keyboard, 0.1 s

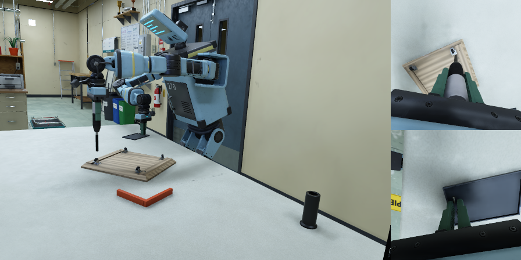R -305 399 1748, 0 100 0, -44 0 -90, 8. L -387 205 1135, 1 100 0, -55 0 84, 31. Base. Camera 419, 1 20 98, 100 -6 0

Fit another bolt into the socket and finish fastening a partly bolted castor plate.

R> f2 L> x31
